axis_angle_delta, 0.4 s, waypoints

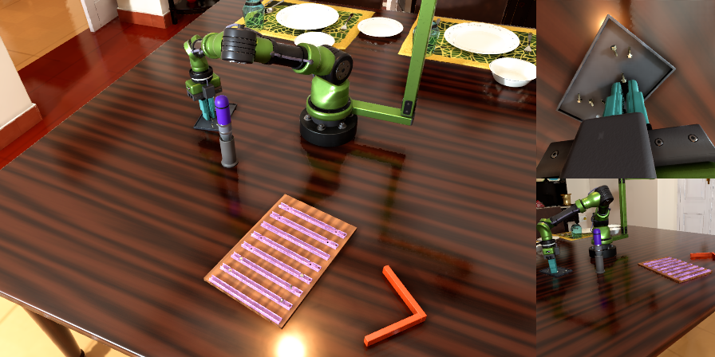R 76 -366 17, 3 5 -100, 83 -56 0, 9. Camera 1064 321 819, -66 -33 -68, -41 91 -4

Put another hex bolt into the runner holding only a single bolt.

position: 0.1 0.0 0.4; rotation: 0.00 0.00 1.00 0.3; gripper: 0.5
